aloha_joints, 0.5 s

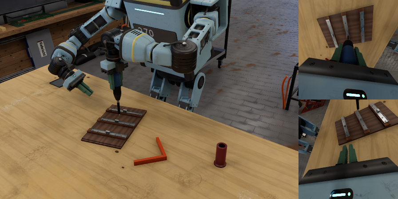R joints 49 49 -48 94 -70 74 -78, 397 -183 96, -24 78 -58, 97 23 -10, 7. L joints 97 20 -83 105 81 -95 -11, 418 34 213, 0 -1 -100, -100 9 0, 35. Torso joints 472. Base. Camera 1262 930 836, -66 -56 -50, -63 78 -3
[1.688, 0.346, -1.448, 1.834, 1.411, -1.663, -0.193, 0.32, 0.849, 0.853, -0.830, 1.639, -1.223, 1.299, -1.369, 0.06, 0.472, 0.000, 0.000, 0.000]

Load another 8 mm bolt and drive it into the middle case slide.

[1.635, 0.382, -1.476, 1.855, 1.357, -1.633, -0.123, 0.00, 0.810, 1.130, -0.845, 1.801, -1.381, 1.306, -1.270, 0.08, 0.473, 0.000, 0.000, 0.000]
